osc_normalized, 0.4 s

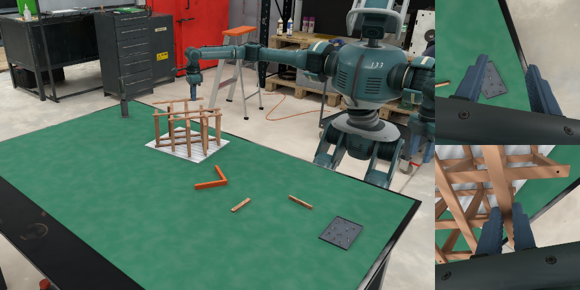R 385 -678 209, 0 0 -100, -55 -83 0, 13. L 438 340 273, 0 0 -100, 55 83 0, 46. Base. Camera 1643 535 821, -69 -58 -44, -65 76 1

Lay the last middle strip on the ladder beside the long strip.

[0.001, 0.017, -0.156, 0.000, 0.000, 0.000, 1.00, 0.000, 0.000, 0.000, 0.000, 0.000, 0.000, 0.16, 0.000, 0.000, 0.000]
